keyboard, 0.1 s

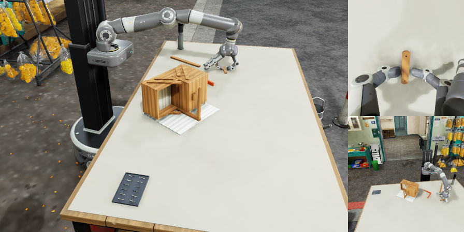R 320 848 1826, -11 99 -1, -99 -11 -6, 23, tips 0 -24 158, 30 125 157, 0 22 160, -30 122 159. Base. Camera 855, 0 55 84, 100 0 0

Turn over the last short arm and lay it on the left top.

> f1
